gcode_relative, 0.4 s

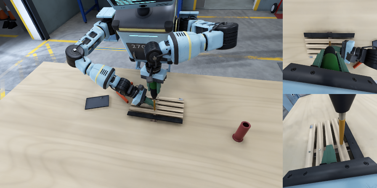R 450 106 38, 0 81 -58, 100 0 0, 0. L 487 118 195, 0 0 -100, -23 -97 0, 37. Base. Camera 1078 236 767, -68 -21 -70, -23 97 -7

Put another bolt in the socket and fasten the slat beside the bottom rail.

T2 G91 G1 X0.1 Y0.1 Z-3.3 A0.0 B0.0 C0.0 S0.0
